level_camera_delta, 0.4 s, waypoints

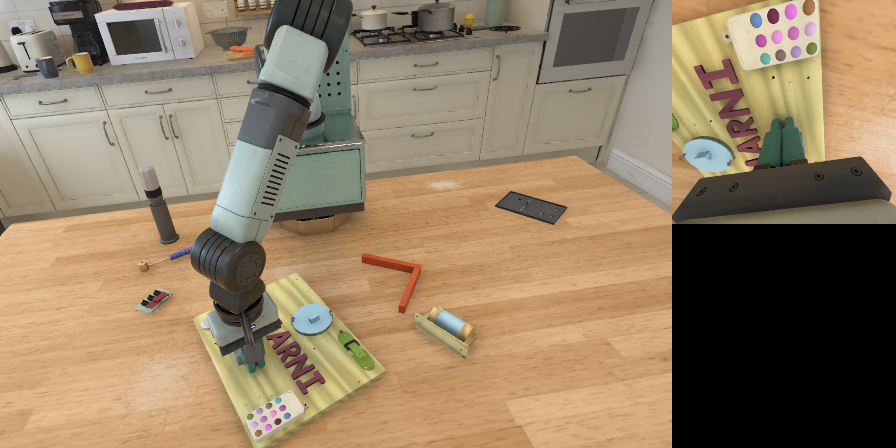R -170 542 445, -4 100 8, -85 1 -53, 6. Camera 575, -4 54 84, 100 7 0

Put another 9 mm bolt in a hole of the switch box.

R500502501500500500494
